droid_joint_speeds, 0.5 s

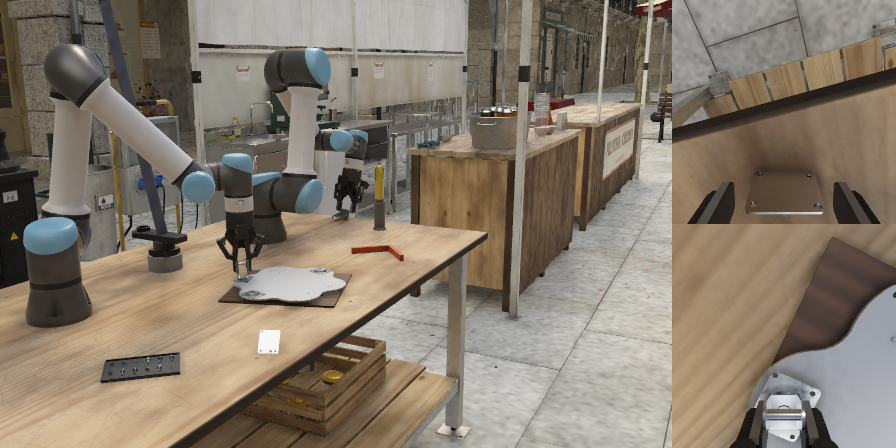R joints 41 10 126 135 90 -93, 310 -26 61, 0 -1 -100, 71 70 0, 21. L joints -93 10 124 121 95 -18, 157 817 48, -7 -25 -97, 96 -28 0, 67. Camera 1423 -1412 576, -49 84 -23, 86 50 -2

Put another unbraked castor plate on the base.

[0.00, 0.02, 0.01, 0.03, 0.00, 0.00, 0.83, -0.01, 0.05, 0.05, 0.10, 0.00, -0.01, 0.21]
